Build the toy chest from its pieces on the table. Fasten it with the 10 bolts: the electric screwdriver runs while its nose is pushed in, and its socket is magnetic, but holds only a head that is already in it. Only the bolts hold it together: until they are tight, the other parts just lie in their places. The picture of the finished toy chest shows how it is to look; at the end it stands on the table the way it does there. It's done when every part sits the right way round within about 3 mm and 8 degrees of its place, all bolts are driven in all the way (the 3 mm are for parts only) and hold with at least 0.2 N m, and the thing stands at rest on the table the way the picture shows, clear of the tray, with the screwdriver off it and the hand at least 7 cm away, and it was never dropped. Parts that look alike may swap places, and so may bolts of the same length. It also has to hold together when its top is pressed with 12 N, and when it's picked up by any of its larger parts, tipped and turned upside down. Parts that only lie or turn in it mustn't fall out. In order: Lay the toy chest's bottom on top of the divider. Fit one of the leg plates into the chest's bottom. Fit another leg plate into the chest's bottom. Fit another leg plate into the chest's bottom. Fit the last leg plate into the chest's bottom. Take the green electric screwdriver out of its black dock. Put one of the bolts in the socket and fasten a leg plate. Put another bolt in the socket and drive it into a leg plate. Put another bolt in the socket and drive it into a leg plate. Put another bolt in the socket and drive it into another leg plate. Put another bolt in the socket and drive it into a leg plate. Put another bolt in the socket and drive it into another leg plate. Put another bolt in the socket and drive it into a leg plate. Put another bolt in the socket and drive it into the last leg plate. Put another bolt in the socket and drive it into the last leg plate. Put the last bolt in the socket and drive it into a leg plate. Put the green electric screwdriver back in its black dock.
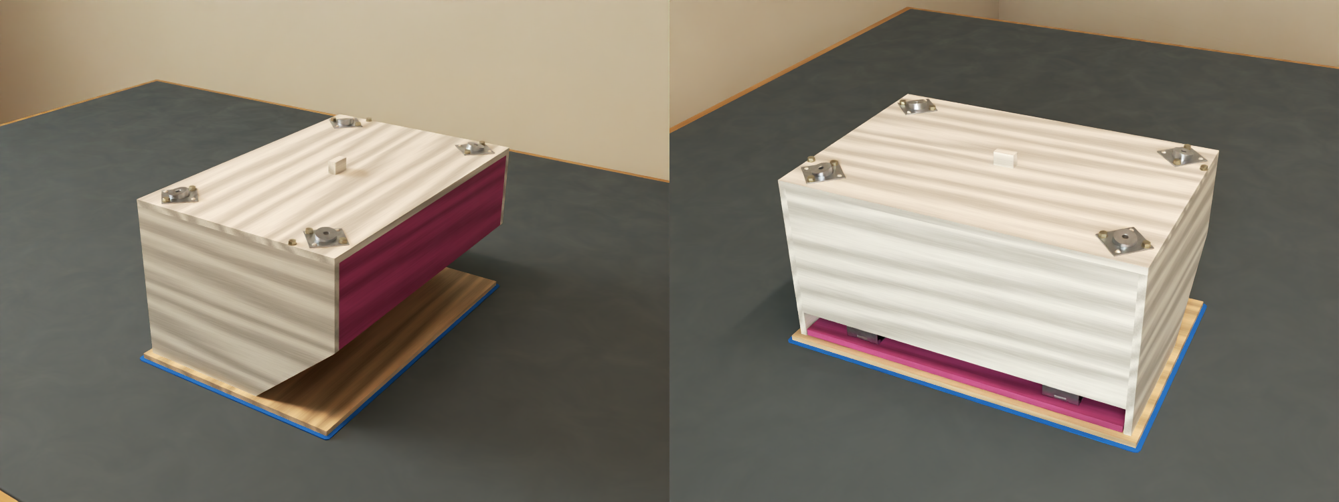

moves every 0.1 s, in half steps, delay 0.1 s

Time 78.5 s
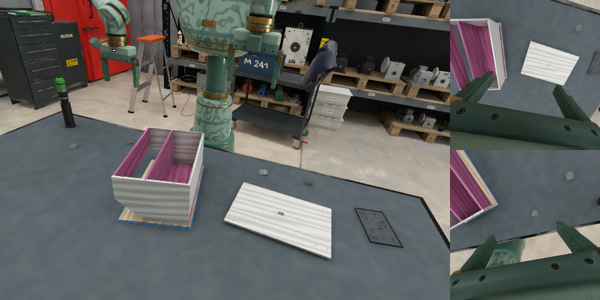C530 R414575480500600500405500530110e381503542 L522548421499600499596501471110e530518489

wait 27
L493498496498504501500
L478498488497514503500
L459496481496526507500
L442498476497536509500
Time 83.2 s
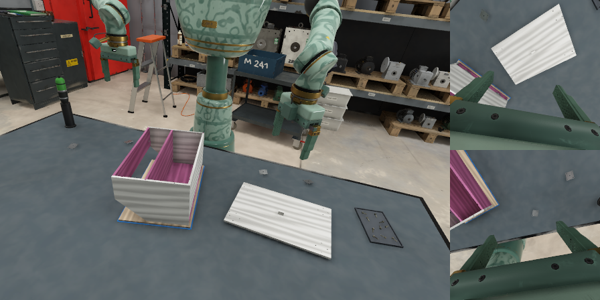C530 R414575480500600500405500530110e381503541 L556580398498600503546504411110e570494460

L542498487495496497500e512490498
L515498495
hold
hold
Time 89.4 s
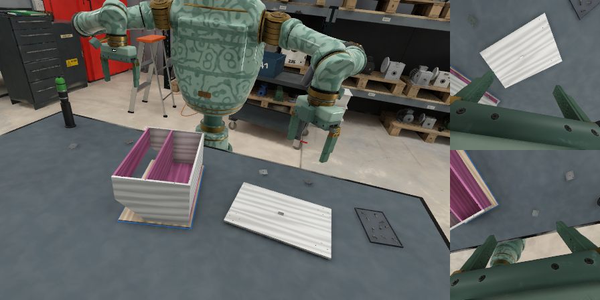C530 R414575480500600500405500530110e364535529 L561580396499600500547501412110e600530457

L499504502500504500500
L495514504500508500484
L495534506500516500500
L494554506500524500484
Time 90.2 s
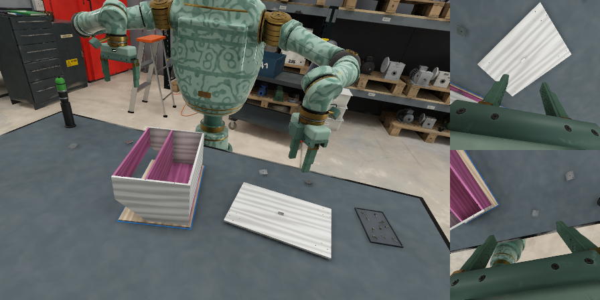C530 R414575480500600500405500530110e364535529 L559597397499600501522501402056e598539458

L495580504498536501500
L494578502498536501496
L497578503498536501500
L497580503498536501500
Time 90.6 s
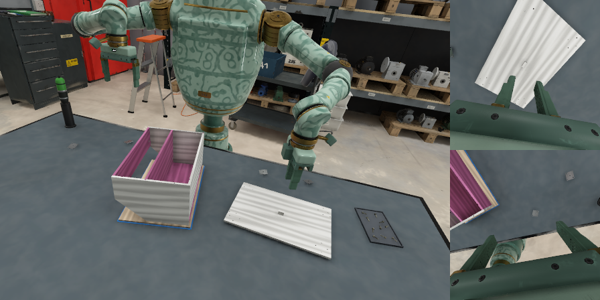C530 R414575480500600500405500530110e364535529 L559615398499600501495501400036e595547459

L499578502500536500500
L498570501499532498500
L498554501498526499500
L501538502498518501500
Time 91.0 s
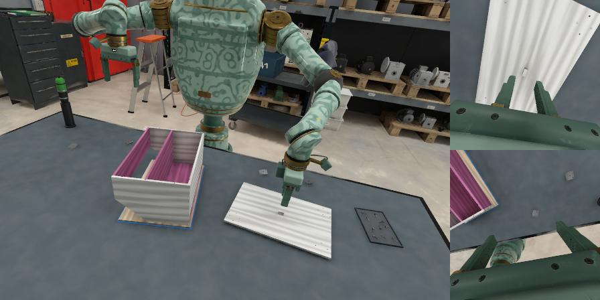C530 R414576480500600500405500530110e364535529 L558632399500600501468501405036e590554459

L502520501498510501500
L500508500
hold
hold
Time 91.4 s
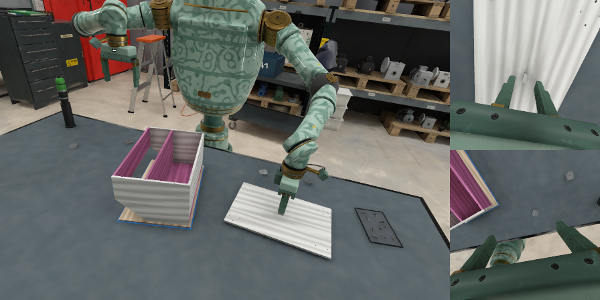C530 R414575480500600500405500530110e364535529 L559635399499600501464501407036e589555459

hold
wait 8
L501500502500500500503
L501504502
L501510502500500500490
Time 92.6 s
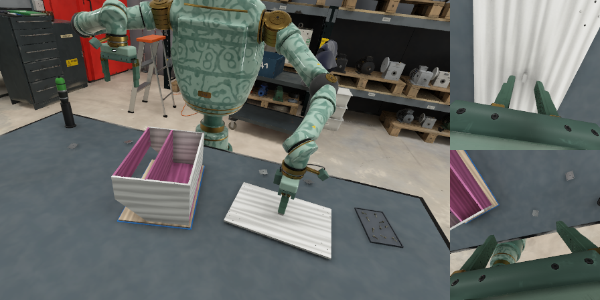C530 R414576480500600500405500530110e364535529 L559635399499600501464500407039e589555459

L501520502
L502526501500500500497
L502524501
L500518500
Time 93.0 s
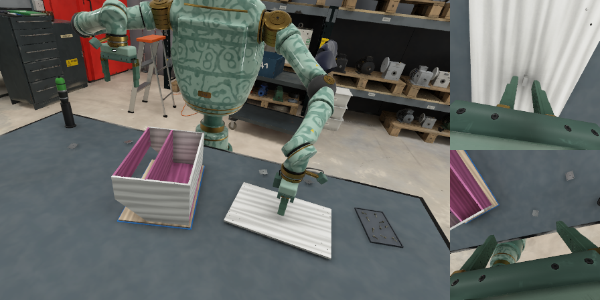C530 R414576480500600500405500530110e364535529 L559639399500600501464501407026e587557459

hold
hold
L502500501500500500474
hold
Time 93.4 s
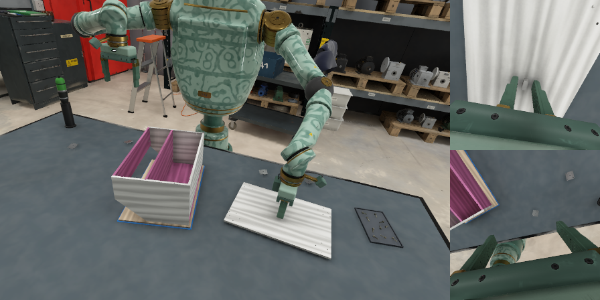C530 R414576480500600500405500530110e364535529 L559641399499600501464501407012e586558459

hold
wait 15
L501498502
L501488502
L500474500
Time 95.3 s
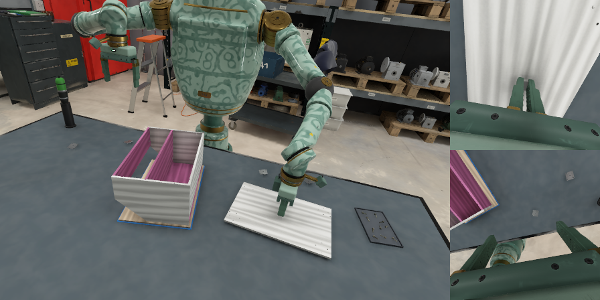C530 R414576479500600500405500530110e364535529 L559640399500600501464501407007e586558459

L498456499500506500500
L496440501500512500500
L492422502500516500500
L484408503501522502500
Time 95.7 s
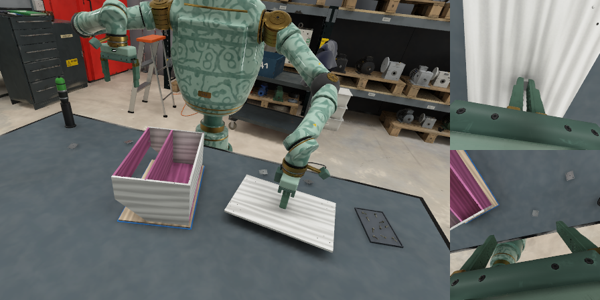C530 R414575480500600500405500530110e364535529 L558626399500600501456501410007e591553459

L473400506501526502500e520456492
L462396507500526500500
L455400512500526500500
L446404514502528499500
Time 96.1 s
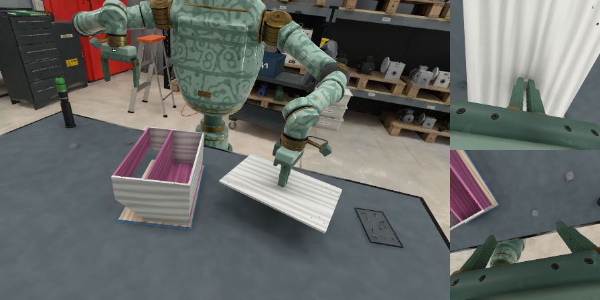C530 R414576480500600500405500530110e364535529 L550606401500600500439500421007e595544458

L436410515502528499500
L427416516501528502500
L420424518501528502500
L415430522500528500500
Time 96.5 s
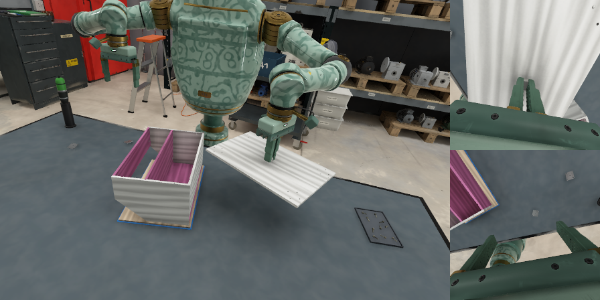C530 R414576480500600500405500530110e364535529 L538591404500600501426501433007e590538453

L409438524500528500500
L408444526500528500500
L403452525500526500500
L399460525500526500500
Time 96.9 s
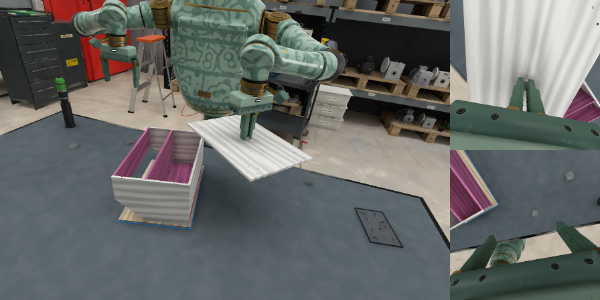C530 R414576480500600500405500530110e364535529 L515578410501600501413501451007e579534446

L397470525501528502500
L397478527501528502500
L396486528500526500500
L396494528500526500500
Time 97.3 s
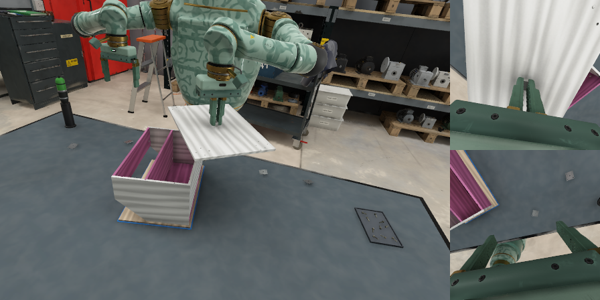C530 R414576480500600500405500530110e364535529 L496575414501600501405501467007e561531441

L397506527500528500500
L401520526498528501500
L405538525499526502500
L415554522501526502500
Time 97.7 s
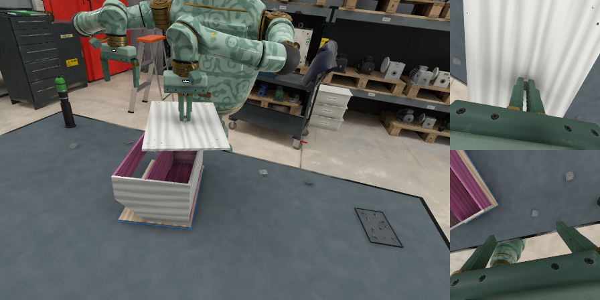C530 R414576480500600500405500530110e364535529 L475579419501600501401502487007e542534442

L436568515501526502500
L457574511498522501500
L479568506498516501500
R501498502 L495552504499510502500
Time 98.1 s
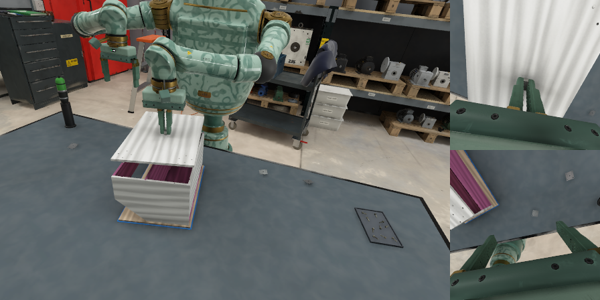C530 R414576480500600500405500530110e364535529 L464594422502600501400502504007e531543447

L501534502
L502520501
L502510499
L502506499
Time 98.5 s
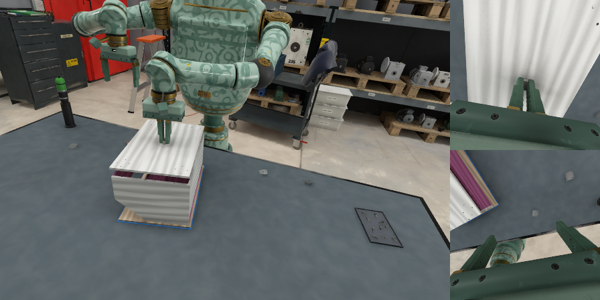C530 R413575480500600500405500530110e364535529 L465599422501600501400501506007e531547448

hold
L501500502
L501500502
hold
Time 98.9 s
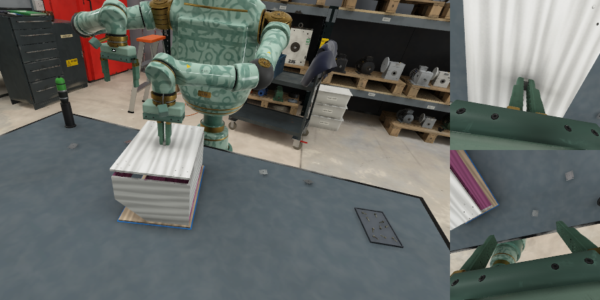C530 R413575480500600500405500530110e364535529 L465600422501600501400501505007e531547448

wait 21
L502500499
L502504499499500498500
L504508499
L502508499
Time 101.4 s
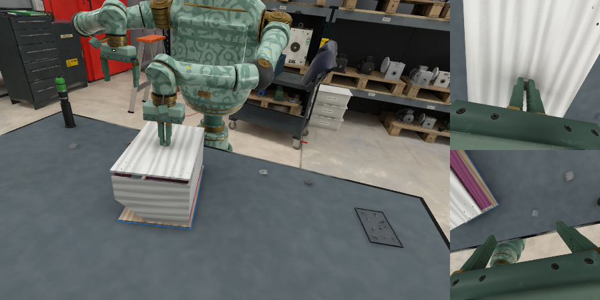C530 R414575480500600500405500530110e364535529 L465601422502600501400502505007e531547448

L502506499
L500504500
hold
hold
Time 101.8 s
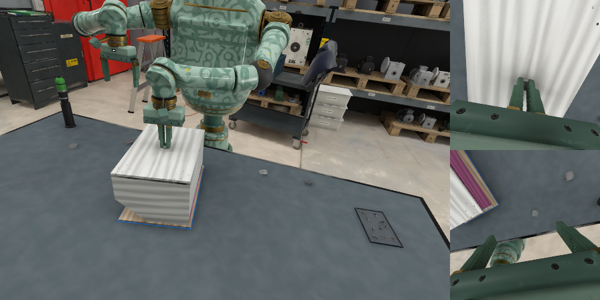C530 R413575480500600500405500530110e364535529 L465603421502600501400502505007e531548449

L501498502
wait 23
L501500502
L501502502
L500504500
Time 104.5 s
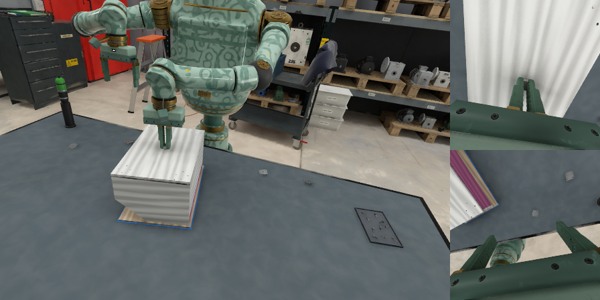C530 R413575480500600500405500530110e364535529 L465603422502600500400502505007e531548449

L500506500
hold
hold
L501502502500500500500
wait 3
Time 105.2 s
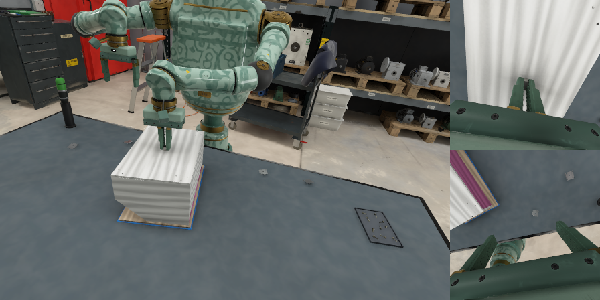C530 R414575480500600500405500530110e364535529 L465604422501600501400501505007e531549449

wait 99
L501502502500500500525
hold
L500502500
hold
R498500501500500500496
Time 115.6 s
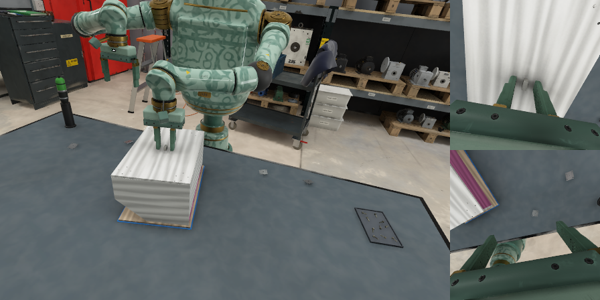C530 R413575480500600500405500530110e364535529 L465605422501600501400501505032e531549449

R488498502
R471500502500500500492 L501496502
R449506503500498500500 L501488502
R428516503500496500484 L500478500501498502503
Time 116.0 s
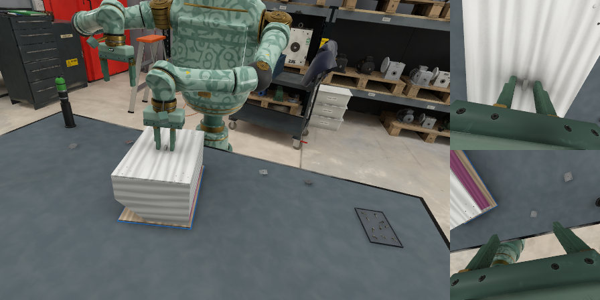C530 R409576480500600500405500530098e362535534 L465604422501600501400501505032e531549449

R413530504 L498470501500492506500
R405544504500498500488 L498466501500486513497
R407556503500496500500 L499468502502480520500
R411564502499496502488 L501470504503474524495
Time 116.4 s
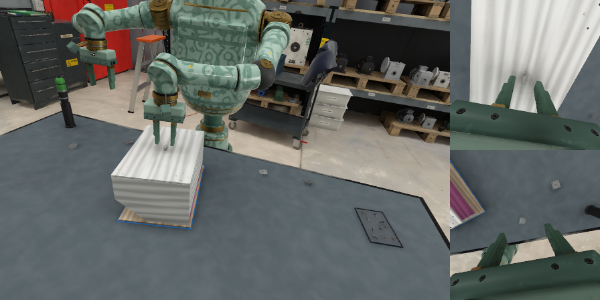C530 R390583480501600501404501528070e361536546 L464598422495600500400495498031e536548447

R417570502499496502500 L502470506504472526500
R421576503499496502488e504524526 L504470507504472526500
R428582503 L505472509506472525500
R437588500498496501496 L507472510506474527500
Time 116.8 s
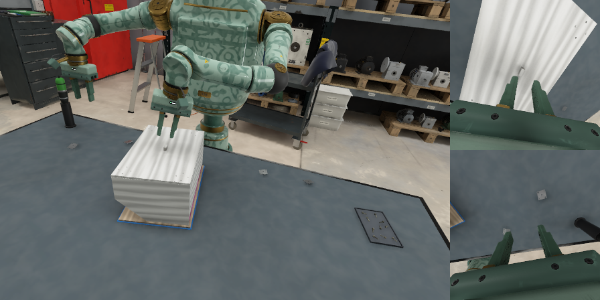C530 R373599481500600501403500525046e361541552 L465592423476597500406476477027e547550446

R446592500 L510474514509474529500
R454596501498496501500 L513476515511474528500
R465600500 L513478515512476526500
R473602500499498502500 L513480515512476526500
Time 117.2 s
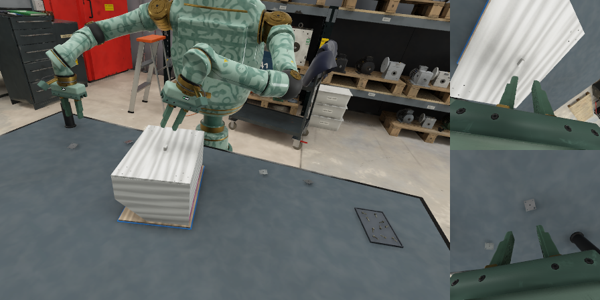C530 R361619481501600501402500522042e364549551 L467586426456590499419460458027e559554448

R484592501499498502500 L514480517513476528500
R492574500499496502500 L518482518515478527500
R498548499 L518482518517478528500e547532532
R501526498 L518484518517478528500
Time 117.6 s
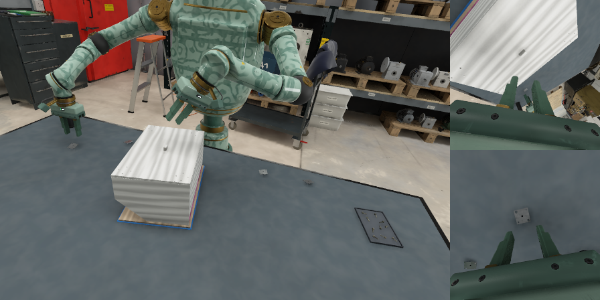C530 R357637482500600501402500520042e368556548 L470582429440580498436451441027e570560454

R503512497 L518486518517480528500
R502506499 L518486518519482528500
R502504499 L518486518519482528500
L519488519519482528500
